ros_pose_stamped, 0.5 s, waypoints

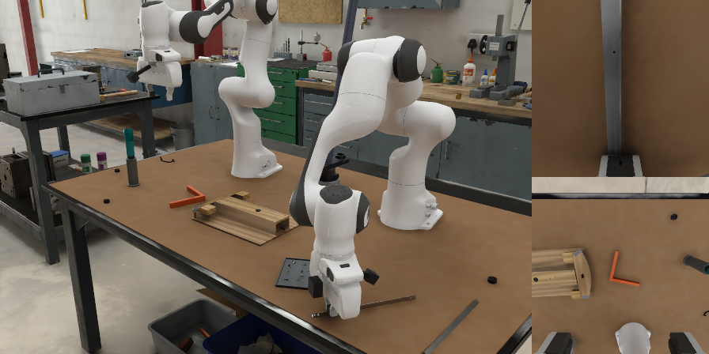R 504 -293 392, 0 0 -100, 0 -100 0, 80. L 631 516 17, 0 -1 -100, 49 87 -1, 0. Camera 1456 1134 686, -67 -67 -33, -70 71 -1
right_pose: {position: {x: 0.5036, y: -0.2929, z: 0.3918}, orientation: {x: 1.000, y: 0.000, z: 0.001, w: 0.000}}
right_gripper: {position: 0.0800}
left_pose: {position: {x: 0.6311, y: 0.5162, z: 0.0167}, orientation: {x: 0.252, y: 0.968, z: -0.003, w: 0.000}}
left_gripper: {position: 0.0000}

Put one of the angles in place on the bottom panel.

left_pose: {position: {x: 0.6279, y: 0.5081, z: 0.1299}, orientation: {x: 0.236, y: 0.972, z: 0.001, w: -0.009}}
left_gripper: {position: 0.0005}
